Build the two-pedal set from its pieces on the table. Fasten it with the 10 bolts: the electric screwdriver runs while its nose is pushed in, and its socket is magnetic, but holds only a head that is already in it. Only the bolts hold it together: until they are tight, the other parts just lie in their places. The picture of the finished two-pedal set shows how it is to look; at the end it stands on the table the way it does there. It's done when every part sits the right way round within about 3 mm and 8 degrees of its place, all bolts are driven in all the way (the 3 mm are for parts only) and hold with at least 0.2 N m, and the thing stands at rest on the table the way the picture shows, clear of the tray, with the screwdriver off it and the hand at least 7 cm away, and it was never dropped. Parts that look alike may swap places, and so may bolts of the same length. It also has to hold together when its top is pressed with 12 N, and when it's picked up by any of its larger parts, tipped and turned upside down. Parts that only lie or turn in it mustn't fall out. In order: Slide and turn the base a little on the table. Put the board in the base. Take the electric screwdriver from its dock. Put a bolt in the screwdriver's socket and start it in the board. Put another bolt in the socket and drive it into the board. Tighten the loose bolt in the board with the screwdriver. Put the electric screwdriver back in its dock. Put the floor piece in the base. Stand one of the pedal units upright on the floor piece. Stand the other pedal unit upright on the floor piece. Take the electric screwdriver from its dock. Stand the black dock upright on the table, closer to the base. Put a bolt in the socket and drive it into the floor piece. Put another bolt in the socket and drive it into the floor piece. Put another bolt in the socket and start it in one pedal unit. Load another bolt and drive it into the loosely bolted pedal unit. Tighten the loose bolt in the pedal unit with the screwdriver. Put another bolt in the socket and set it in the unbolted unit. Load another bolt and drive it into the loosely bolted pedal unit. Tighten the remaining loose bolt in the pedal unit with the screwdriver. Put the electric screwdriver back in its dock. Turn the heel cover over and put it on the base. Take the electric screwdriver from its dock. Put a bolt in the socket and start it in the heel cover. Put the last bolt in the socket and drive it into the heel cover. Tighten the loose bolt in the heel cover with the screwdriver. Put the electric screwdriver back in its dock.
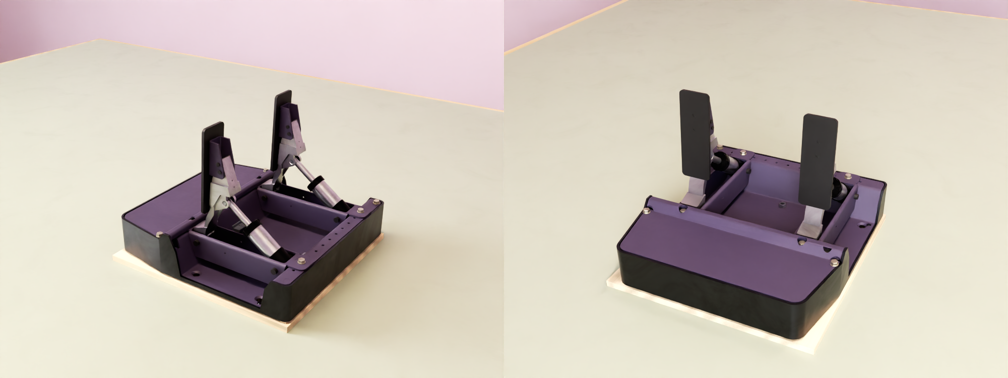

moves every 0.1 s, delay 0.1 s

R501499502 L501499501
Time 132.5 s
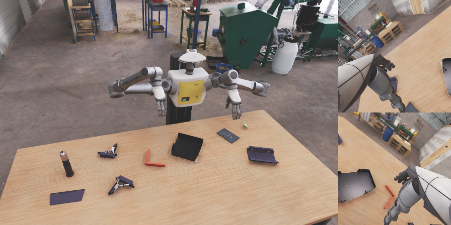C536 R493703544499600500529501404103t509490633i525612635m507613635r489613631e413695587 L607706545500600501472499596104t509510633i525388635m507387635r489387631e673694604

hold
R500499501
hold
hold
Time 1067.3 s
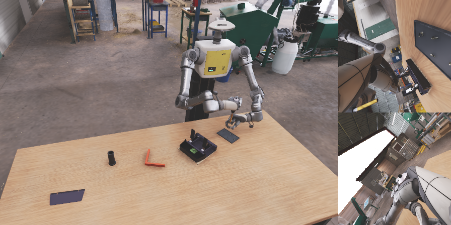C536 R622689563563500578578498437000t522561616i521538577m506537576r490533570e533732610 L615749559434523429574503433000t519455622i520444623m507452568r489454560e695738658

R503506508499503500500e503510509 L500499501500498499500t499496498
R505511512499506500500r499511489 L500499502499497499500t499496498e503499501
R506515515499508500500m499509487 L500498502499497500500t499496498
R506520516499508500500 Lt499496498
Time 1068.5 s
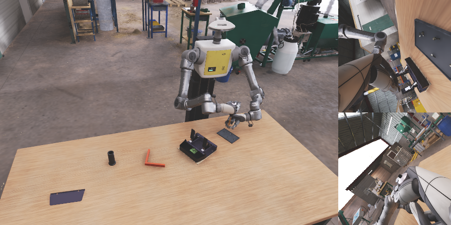C536 R626704571575499567567497425000t522561616i521538577m506537576r490533570e533745626 L615749559438523425577503436000t519455622i520444623m507452568r489454560e696739660

L500499501t499496498
Lt499496498
Lt499496498
Lt499496498
Ri500508484m501509487 Lt499496498
Lt499496498
Lt499496498
Lt499496498
Lt499496498
Lt499496498
Lt499496498
Rm500509487 Lt499496498
Lt499496498
Ri501508484 Lt499496498
Lt499496498
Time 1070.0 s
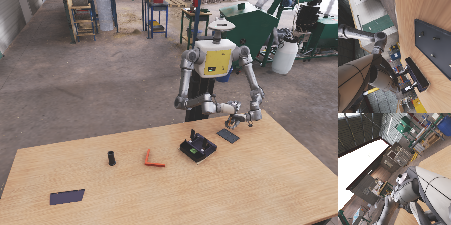C536 R626704571575499567567497425000t522561616i521538577m506537576r490533570e533745626 L615749559438523425577503436000t519455621i520444623m507452568r489454560e696739660

Lt499496498
Lt499496499
Lt499496499
Lt499496498
Lt499496498
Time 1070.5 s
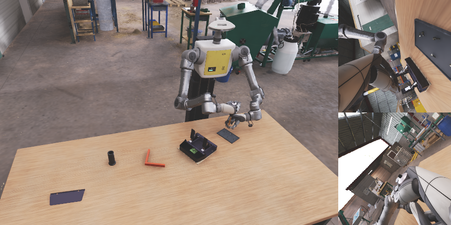C536 R626704571575499567567497425000t522561616i521538577m506537576r490533570e533745626 L615749559438523425577503436000t519455622i520444623m507452568r489454560e696739660

L500497501t499496498
Rr498511489 L501494501t499496498
L501492502t499496498
L501491502t499496498
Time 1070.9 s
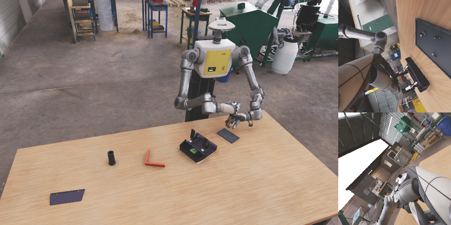C536 R626704571575499567567497425000t522561616i521538577m506537576r490533570e533745626 L615748559438523425577503436000t519455622i520444623m507452568r489454560e697738660

Lt499496498
Rr499511489 L501497501t499496498
Lt499496498
Lt499496498
Rm499509487 Lt499496498
Lt499496498
Lt499496498
Rr500511489 Lt499496498
L499499501t499496498
Rm500509487 Lt499496498
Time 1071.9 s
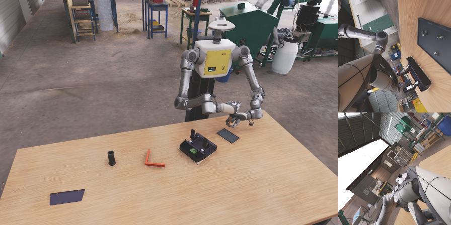C536 R626704571575499567567497425000t522561616i521538577m505537576r490533570e533745626 L615747559438523425577503436000t519455622i520444623m507452568r489454560e697738660

L500498500t499496498
Lt499496498
L500499501t499496498
Lt499496498
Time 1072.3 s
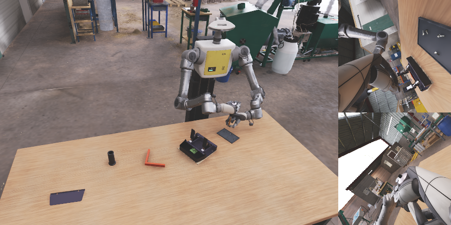C536 R626704571575499567567497425000t522561616i521538577m506537576r490533570e533745626 L615746559438523425577503436000t519455622i520444623m507452568r489454560e697738659

Rm501509487 Lt499496498
Lt499496498
Lt499496498
Lt499496498
Lt499496498
L500498502t499496498
Rr499511490 L499497502t499496498
Lt499496498
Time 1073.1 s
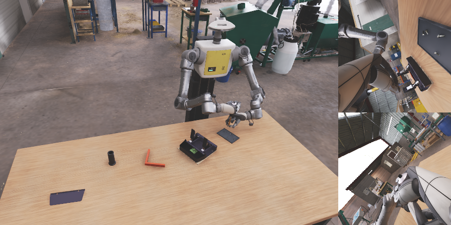C536 R626704571575499567567497425000t522561616i521538577m506537576r491533570e533745626 L615746559438523425577503436000t519455622i520444623m507452568r489454560e697738660

Rm500510487 L500497501500499500500t499496498
L499498502500494500500t499496499
L498498502500489500500t499496499
L499498502500496500500t499496498
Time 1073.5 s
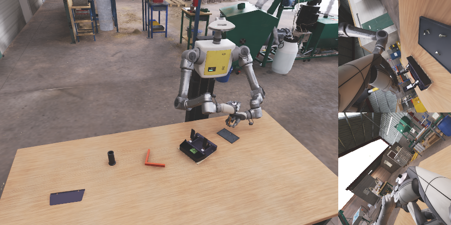C536 R626704571575500567567497425000t522561616i521538577m506537576r490533570e533745626 L615746559442524422581503441000t519455622i520444623m507452568r489454560e698740662

L501498501499508500500t499496498
L502499499499515500500t499496498
L502499499500515500500t499496498
L501498500500505500500t499496498
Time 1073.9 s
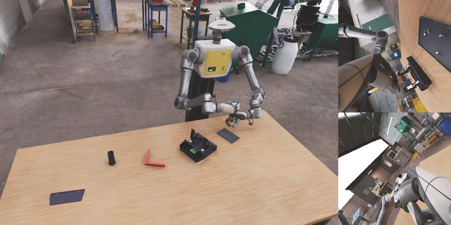C536 R626704571575500567567497425000t522561616i521538577m506537576r490533570e533745626 L615746559436523426576502435000t519455622i520444623m507452568r489454560e697737659

L499497502500493500500t499495498
R500498503500500500500m499509487 L499498503500491500500t499495498
L500498503t499495498
Lt499495498
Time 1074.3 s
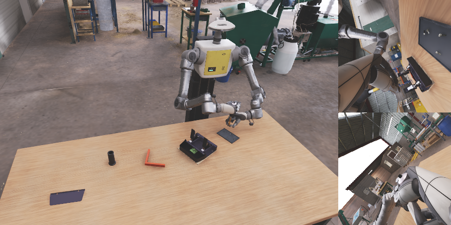C536 R626703571575499567567497425000t522561616i521538577m506537576r490533570e533745626 L615745559438523425577502437000t519455622i520444623m507452568r489454560e698738660

Lt499495498
Rr498511489 Lt499495498
Lt499495498
Lt499496498r500500501
